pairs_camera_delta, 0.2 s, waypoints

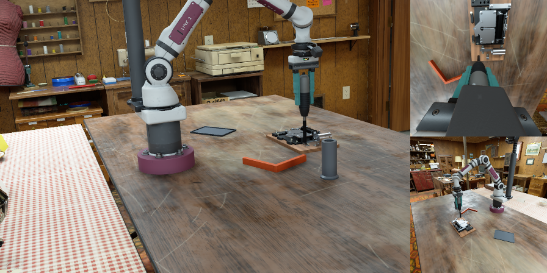R 302 -110 1510, 7 97 25, 97 -12 19, 32. Camera 450, -7 -97 -25

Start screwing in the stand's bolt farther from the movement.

position x=+0 y=+2 z=+1 rotation rx=-0.1 ry=-0.2 rz=+0.0 grip=-32
